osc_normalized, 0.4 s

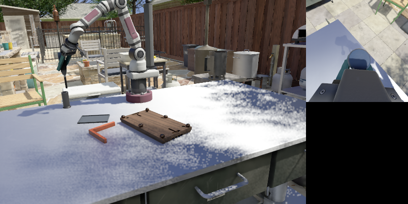R -38 -436 240, -40 -40 -82, -72 70 0, 34. Camera 1343 -471 444, -88 37 -31, 40 92 -3

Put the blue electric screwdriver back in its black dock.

[-0.142, -0.058, -0.094, -0.002, -0.004, -0.072, 1.00]
